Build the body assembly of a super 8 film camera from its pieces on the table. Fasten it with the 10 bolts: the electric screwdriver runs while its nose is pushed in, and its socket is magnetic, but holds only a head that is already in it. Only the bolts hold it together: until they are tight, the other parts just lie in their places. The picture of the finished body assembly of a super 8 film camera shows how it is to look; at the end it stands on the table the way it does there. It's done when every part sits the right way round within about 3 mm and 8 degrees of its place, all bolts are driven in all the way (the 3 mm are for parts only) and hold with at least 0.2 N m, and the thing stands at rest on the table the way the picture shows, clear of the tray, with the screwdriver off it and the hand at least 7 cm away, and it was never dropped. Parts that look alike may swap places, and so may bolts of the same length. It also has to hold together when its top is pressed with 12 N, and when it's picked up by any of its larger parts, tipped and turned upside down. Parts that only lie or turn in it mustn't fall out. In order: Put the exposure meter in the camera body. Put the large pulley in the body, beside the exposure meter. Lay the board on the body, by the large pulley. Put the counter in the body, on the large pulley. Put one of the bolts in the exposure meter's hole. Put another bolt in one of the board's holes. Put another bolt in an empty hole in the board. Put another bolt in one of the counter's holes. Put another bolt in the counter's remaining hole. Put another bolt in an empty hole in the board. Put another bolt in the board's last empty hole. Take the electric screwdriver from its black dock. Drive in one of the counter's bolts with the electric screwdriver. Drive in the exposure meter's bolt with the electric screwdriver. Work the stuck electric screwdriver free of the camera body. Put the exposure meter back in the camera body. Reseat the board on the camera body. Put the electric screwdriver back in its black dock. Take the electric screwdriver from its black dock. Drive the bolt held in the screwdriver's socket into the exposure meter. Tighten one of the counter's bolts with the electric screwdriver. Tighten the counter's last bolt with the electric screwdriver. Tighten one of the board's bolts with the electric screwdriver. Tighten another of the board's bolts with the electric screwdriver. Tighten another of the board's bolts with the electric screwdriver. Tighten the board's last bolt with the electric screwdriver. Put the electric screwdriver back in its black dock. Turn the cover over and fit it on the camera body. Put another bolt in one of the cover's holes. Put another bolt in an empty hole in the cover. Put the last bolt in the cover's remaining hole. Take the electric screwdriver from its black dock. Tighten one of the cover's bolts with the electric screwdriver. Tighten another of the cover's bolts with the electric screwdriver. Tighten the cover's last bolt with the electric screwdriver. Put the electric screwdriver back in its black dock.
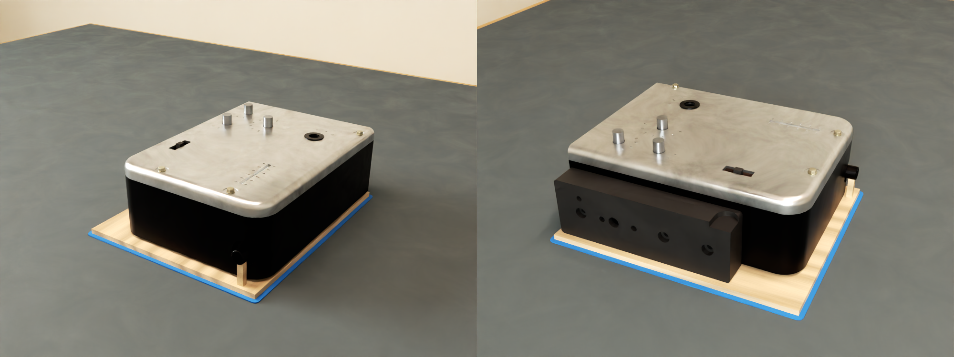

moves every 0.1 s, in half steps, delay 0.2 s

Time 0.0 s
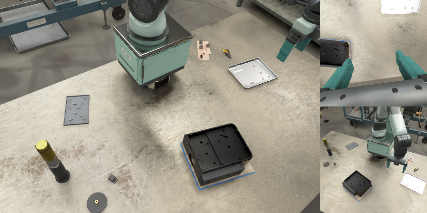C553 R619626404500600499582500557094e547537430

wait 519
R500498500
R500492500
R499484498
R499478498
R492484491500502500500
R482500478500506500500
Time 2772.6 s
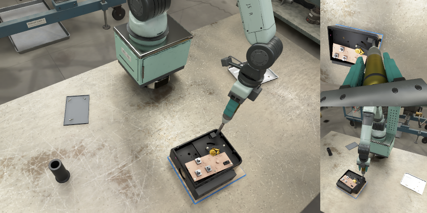C553 R570655365493599493564510576042e536538410

R500500500500500500466
hold
hold
hold
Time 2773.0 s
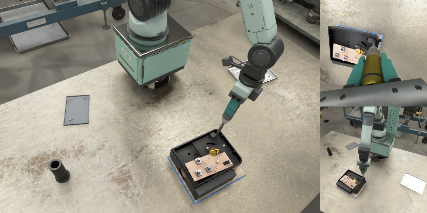C553 R571655365492599493564511576034e536539410

hold
R500498500
hold
hold
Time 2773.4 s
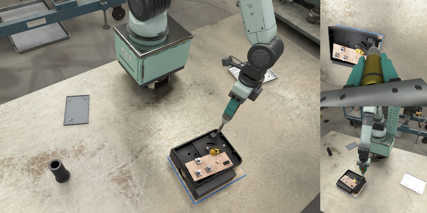C553 R570655365492599493564510576033e536539410

hold
hold
hold
hold
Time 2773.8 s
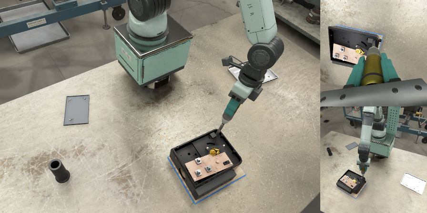C553 R571655365492599493564511576033e536539410

hold
hold
hold
hold
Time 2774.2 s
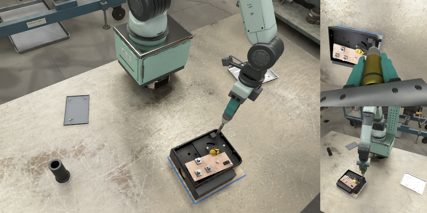C553 R570655365492599493564510576033e536539410

R502502499
R501500497
hold
R499504498
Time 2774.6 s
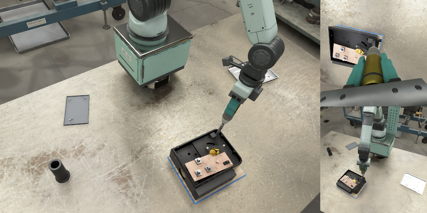C553 R571655365492599493564511576033e536539410

R500502500
hold
R500502500
hold
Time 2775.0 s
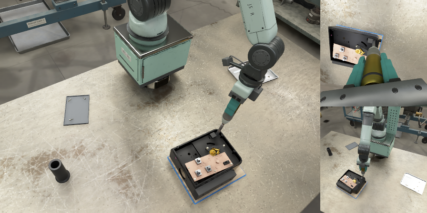C553 R571655365492599493564510576033e536539410

hold
hold
hold
R500502500
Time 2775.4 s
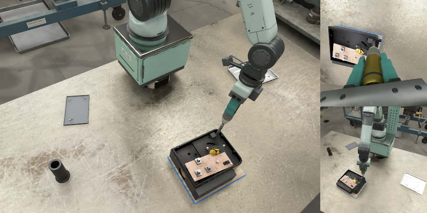C553 R570655365492599494564510576033e536539410

R500504500
R500502500
hold
hold
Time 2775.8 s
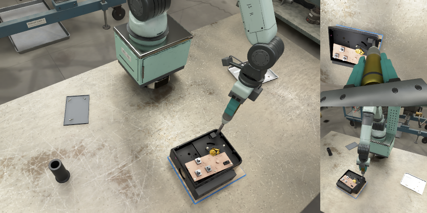C553 R571655365492599493564510576033e535538410

hold
R501502502497500499500
R503502508494500501500
R502502511491500501500
